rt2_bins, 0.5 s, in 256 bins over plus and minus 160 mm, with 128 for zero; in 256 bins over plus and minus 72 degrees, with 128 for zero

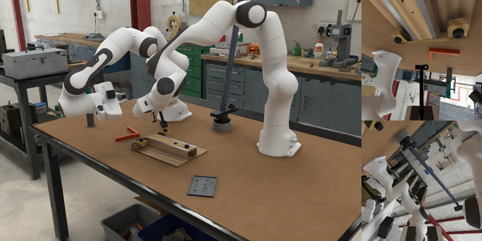R 512 -179 250, -93 35 4, -26 -76 59, 13. L 451 -44 204, -37 -72 -59, 93 -34 -17, 5. Camera 1456 1134 686, -67 -67 -33, -70 71 -1

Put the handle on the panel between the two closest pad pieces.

0 122 83 154 151 95 117 102 112 110 98 196 123 127 242
